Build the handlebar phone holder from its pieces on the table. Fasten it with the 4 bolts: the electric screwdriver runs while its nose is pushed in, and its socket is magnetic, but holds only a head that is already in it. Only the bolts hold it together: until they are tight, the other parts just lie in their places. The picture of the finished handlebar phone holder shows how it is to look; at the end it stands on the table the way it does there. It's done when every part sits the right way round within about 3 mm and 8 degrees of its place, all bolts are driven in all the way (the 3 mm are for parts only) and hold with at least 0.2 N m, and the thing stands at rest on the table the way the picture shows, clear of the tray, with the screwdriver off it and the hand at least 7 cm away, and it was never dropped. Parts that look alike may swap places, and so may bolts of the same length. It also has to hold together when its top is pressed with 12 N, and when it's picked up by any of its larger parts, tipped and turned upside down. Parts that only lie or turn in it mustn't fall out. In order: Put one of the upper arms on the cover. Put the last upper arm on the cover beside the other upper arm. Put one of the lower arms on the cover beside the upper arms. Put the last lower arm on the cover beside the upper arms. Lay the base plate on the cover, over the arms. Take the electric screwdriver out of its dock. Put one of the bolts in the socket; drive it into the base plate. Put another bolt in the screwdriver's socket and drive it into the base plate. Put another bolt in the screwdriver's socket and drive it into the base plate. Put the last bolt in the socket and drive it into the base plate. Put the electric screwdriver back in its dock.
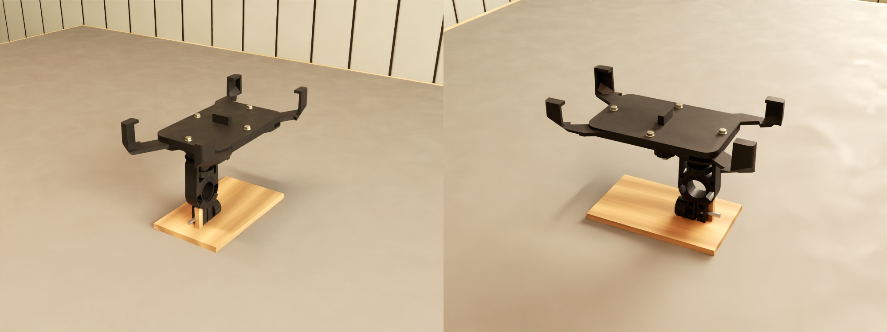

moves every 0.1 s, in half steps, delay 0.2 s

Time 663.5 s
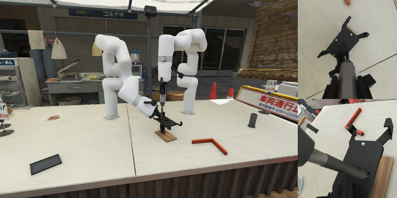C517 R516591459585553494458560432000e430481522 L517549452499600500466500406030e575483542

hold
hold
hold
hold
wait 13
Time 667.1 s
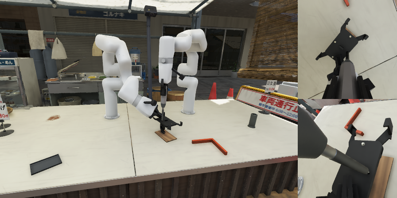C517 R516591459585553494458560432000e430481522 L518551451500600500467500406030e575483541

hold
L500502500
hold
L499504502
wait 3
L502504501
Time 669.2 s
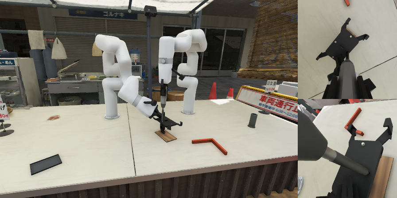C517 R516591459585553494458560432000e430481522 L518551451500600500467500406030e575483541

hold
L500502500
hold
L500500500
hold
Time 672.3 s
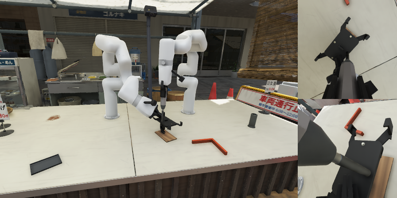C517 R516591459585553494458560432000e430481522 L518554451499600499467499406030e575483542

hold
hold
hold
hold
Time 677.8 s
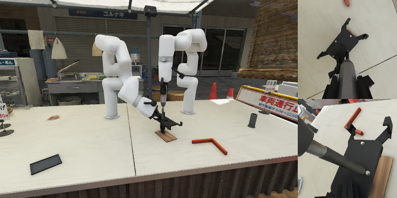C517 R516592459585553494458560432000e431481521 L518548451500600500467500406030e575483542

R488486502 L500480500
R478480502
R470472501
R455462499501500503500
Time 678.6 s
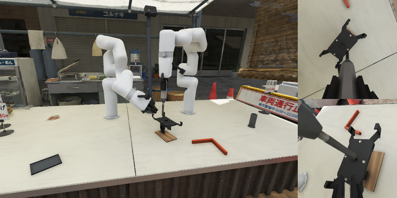C517 R503579460582557493454558432009e426483543 L518544451500600500467500406030e575483541

R422446480504498538500
R419446477504498540500
R416444473503500542500
R413444474504500545500
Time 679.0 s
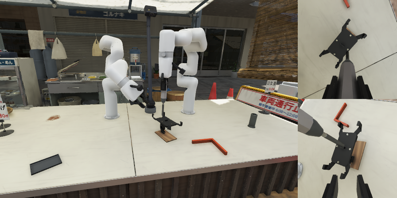C517 R486568456565576495441546433030e427488558 L518544451500600500467500406030e575483541

R415444475504500545500e532502495
R415442475504500545500
R417444476506498545500
R416444473505498543500
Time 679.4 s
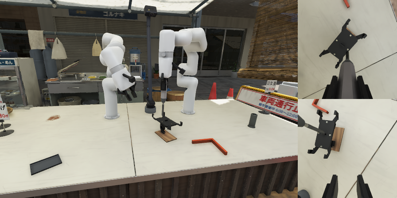C517 R468556451539592496429527435030e432489559 L518544451500600500467500406030e575483541

R420446475505500543500
R429450478504500538500
R445458482503498531500
R460472486502498522500
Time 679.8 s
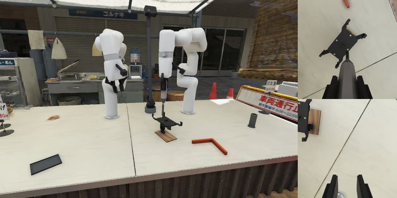C517 R452545446511599499424508435030e434487553 L518544451500600500467500406030e575483541

R474480490503500514500
R489492496502500507500
hold
R500500500
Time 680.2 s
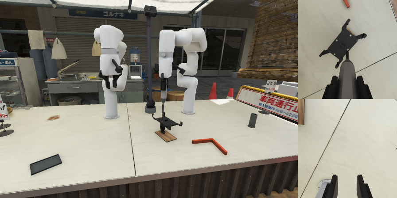C517 R446540444500600500424500435030e435486550 L518544451500600500467500406030e575483541

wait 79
L503496499
L510496502500502500500
L522494504500506500500
L539494509500508500500
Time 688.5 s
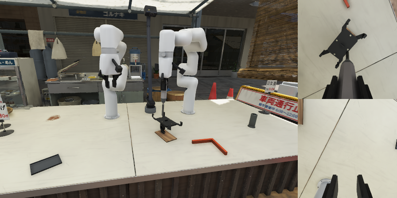C517 R446540444500600500424500435030e435486550 L518544451500600500466500406030e575483542

L555494513500512500500
L573494516500516500500
L586492521500520500500
L594490524500520500500
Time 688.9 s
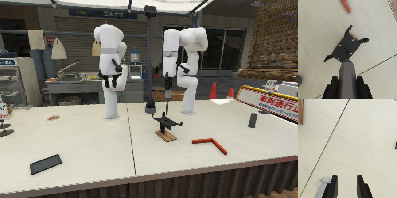C517 R446540444500600500424500435030e435486550 L528543453500600500460500409030e580481548

L594488524500520500500e542498547
L596488525501522498500
L599488522500522500500
L594490522500522500500
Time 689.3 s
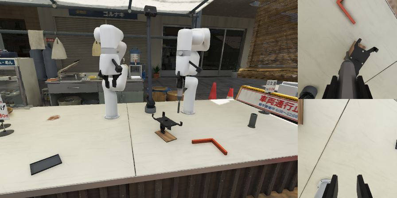C517 R446540444500600500424500435030e435486550 L547541458500600499446499416030e589481559

L598488524500522500500
L596488525501522498500
L594490522501520498500
L594490522500520500500
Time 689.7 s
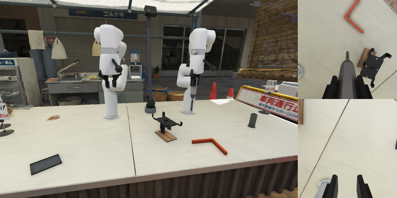C517 R446540444500600500424500435030e435486550 L568539463499600499433499426030e595482568

L597488521500522500500
L596490523500522500500e523512528
L596494525501522498500
L594498524501520498500
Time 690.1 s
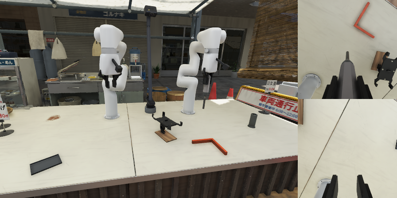C517 R446540444500600500424500435030e435486550 L588537468500600499422499438030e599485575

L594502522500520500500
L596506523500522500500
L596510523500522500500e519510516
L594512522501520498500
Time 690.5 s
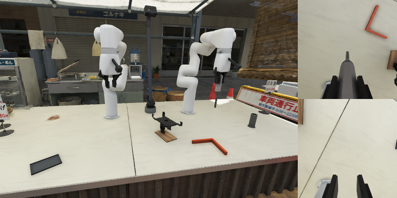C517 R446540444500600500424500435030e435486550 L609538473500600499413499451030e602487580

L596512523501520498500
L593512521498522499500
L594512524498522499500e517508507
L594512524500522500500
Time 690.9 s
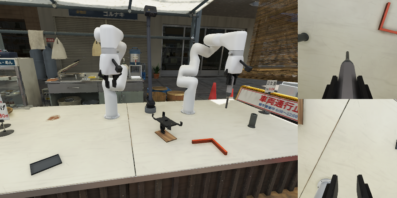C517 R446540444500600499424500435030e435486550 L629541478500600499406500465030e605488582

L594512522500520500500
L591512521500520500500
L594512522501522498500e516502491
L596512523499522497500
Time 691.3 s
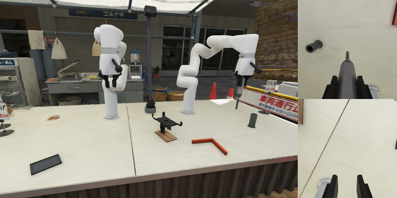C517 R446540444500600499424500435030e435486550 L649544483499600499402499480030e608489581

L593514521498520499500
L589512520501520498500e523504485
L584516522501518498500
L571522517498516499500
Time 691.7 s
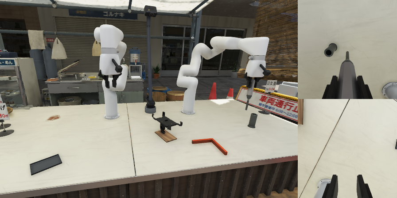C517 R446540444500600499424500435030e435486550 L669547488500600499400499496030e613489578

L551530512498512499500
L531536504
L514540501501504498500
L504546500
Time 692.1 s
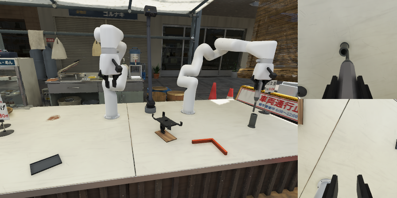C517 R446540444500600499424500435030e435486550 L682552491500600498400500506030e617491576

L501546498
L498548499
L498544499
L498544499
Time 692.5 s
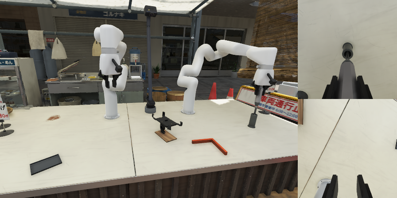C517 R446540444500600499424500435030e435486550 L684562491500600499400500507030e619492576

L501542498
L498536499
L500528500
L500518500
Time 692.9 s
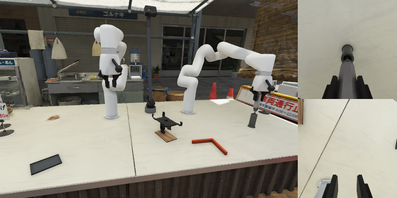C517 R446540444500600499424500435030e435486550 L684572491500600499400500507030e621493576

L499510502
hold
hold
hold
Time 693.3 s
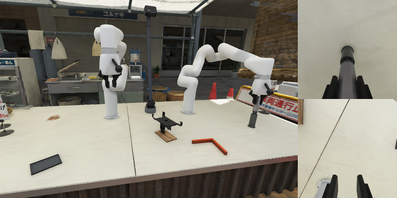C517 R446540444500600499424500435030e435486550 L683576491500600499400500507030e621493576

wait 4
L501500498
L500504500
L500506500
L499506502
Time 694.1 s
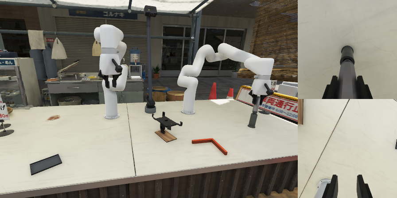C517 R446540444500600500424500435030e435486550 L683576491500600499400500507030e621493576

L500504500
L500506500
L502506501
L500506500
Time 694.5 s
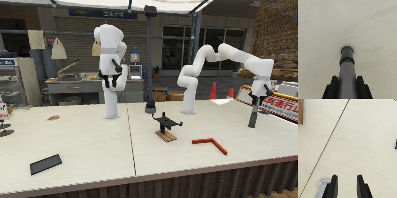C517 R446540444500600499424500435030e435486550 L683578491500600499400500507030e622494576

L500508500
L500498500
hold
hold
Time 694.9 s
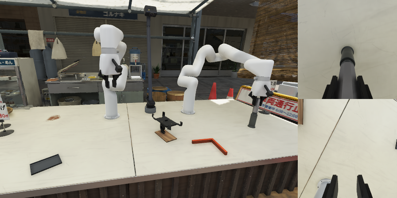C517 R446540444500600499424500435030e435486550 L684578491500600499400500507030e622494576

hold
hold
hold
L500500500500500500520
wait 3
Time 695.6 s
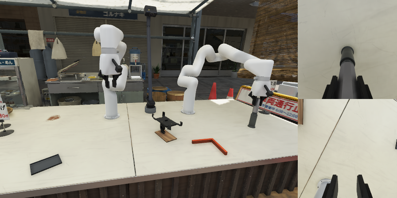C517 R446540444500600499424500435030e435486550 L683578491500600499400500507030e622494576

hold
hold
hold
hold
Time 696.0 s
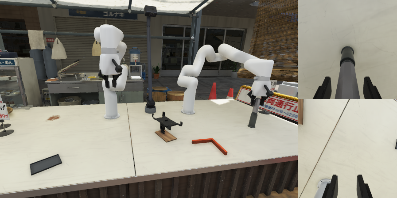C517 R446540444500600499424500435030e435486550 L684578491500600499400500507050e622494576

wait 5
L500496500
L500490500
L500478500
L500468500
L501454498
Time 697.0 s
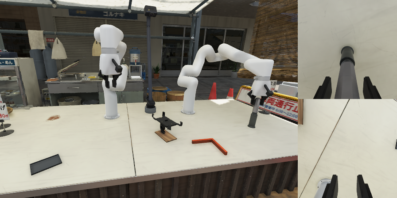C517 R446540444500600500424500435030e435486550 L683577491500600499400500507050e621493576

L500446500
L500444500
L499454502
L500464500
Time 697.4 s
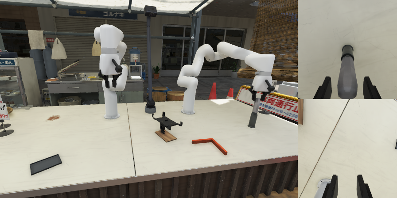C517 R446540444500600500424500435030e435486550 L684567491501600498400501507050e618492576

L502474501
L497488501
hold
hold
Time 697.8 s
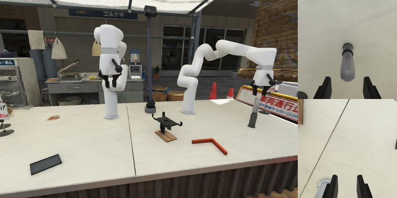C517 R446540444500600500424500435030e435486550 L683560491500600499400501507050e617491576

hold
hold
hold
hold
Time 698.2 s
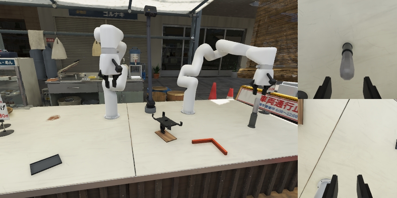C517 R446540444500600499424500435030e435486550 L683560491500600499400500507050e617491576

hold
hold
hold
hold
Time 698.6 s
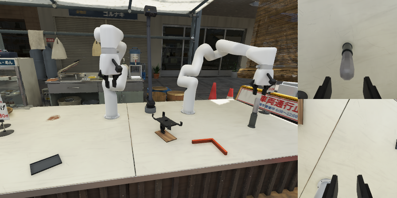C517 R446540444500600499424500435030e435486550 L683560491500600499400500507050e617491576

hold
hold
hold
hold
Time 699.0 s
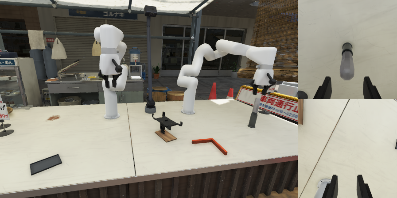C517 R446540444500600499424500435030e435486550 L683560491500600499400500507050e617491576

done
